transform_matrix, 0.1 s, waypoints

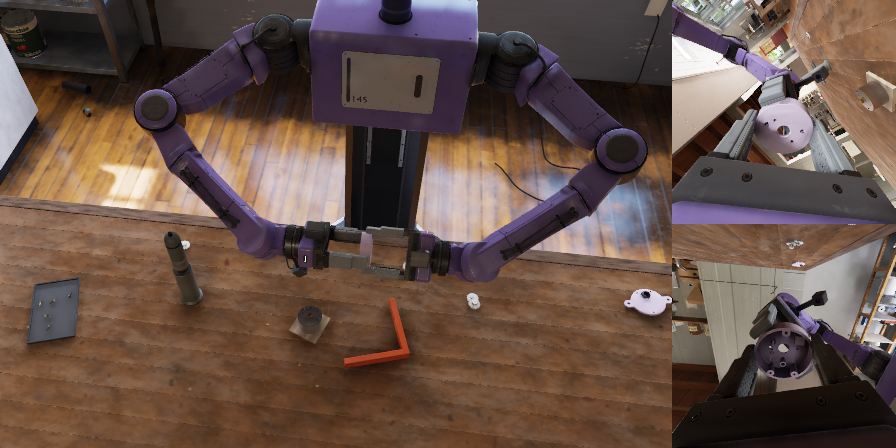R 450 -16 925, 1 100 1, -96 1 -26, 68. L 450 -2 925, -1 -100 1, 71 -1 -71, 68. Base. Camera 1173 28 1923, -61 -8 -79, -13 99 0
right matrix: 0.264 -0.964 0.010 0.450 0.005 0.012 1.000 -0.016 -0.964 -0.264 0.008 0.925; gripper: 0.068
left matrix: -0.705 0.709 -0.007 0.450 0.001 -0.009 -1.000 -0.002 -0.709 -0.705 0.005 0.925; gripper: 0.068
base: 0.000 0.000 0.000

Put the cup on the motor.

right matrix: 0.264 -0.964 0.008 0.450 0.006 0.009 1.000 -0.016 -0.964 -0.264 0.008 0.925; gripper: 0.062
left matrix: -0.706 0.708 -0.007 0.449 0.004 -0.006 -1.000 -0.002 -0.708 -0.706 0.001 0.925; gripper: 0.086
